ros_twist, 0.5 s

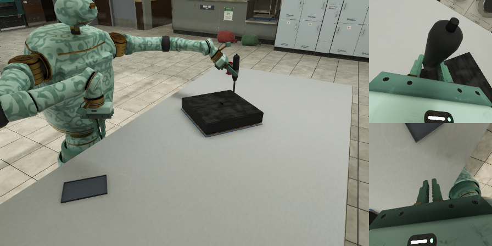R 400 -200 888, 0 0 -100, -87 -50 0, 9. L 662 546 947, 72 27 -64, 35 -94 0, 35. Base. Camera 1084 -761 1407, -43 75 -50, 87 49 0

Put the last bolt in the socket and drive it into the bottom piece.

right_twist: {linear: {x: 0.000, y: 0.000, z: 0.000}, angular: {x: 0.00, y: 0.00, z: 0.00}}
right_gripper: {position: 0.010}
left_twist: {linear: {x: 0.001, y: -0.001, z: -0.006}, angular: {x: 0.00, y: 0.00, z: 0.00}}
left_gripper: {position: 0.026}
cmd_vel: {linear: {x: 0.000, y: 0.000}, angular: {z: 0.000}}
